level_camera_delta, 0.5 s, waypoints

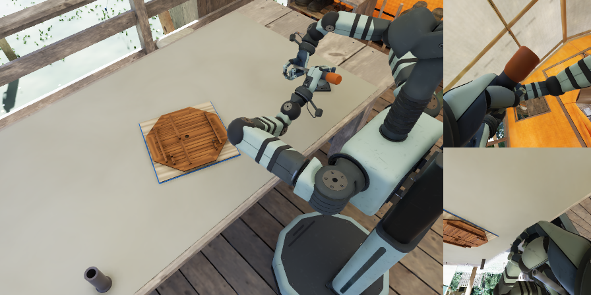R 213 810 988, -85 10 -51, 32 88 -36, 0, tips 14 33 90, 16 43 91, 6 37 59, -8 35 52. L 363 728 900, 87 7 48, 11 94 -33, 0, tips 30 -55 86, 17 -31 59, 5 -30 58, -8 -27 53. Base. Camera 994, -3 79 62, 100 4 0

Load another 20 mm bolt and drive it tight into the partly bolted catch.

R500500500t501501499i500499499m500500499r500500500 L496500519471483495501t499496497i502492489m500491488r500490492 B500500500
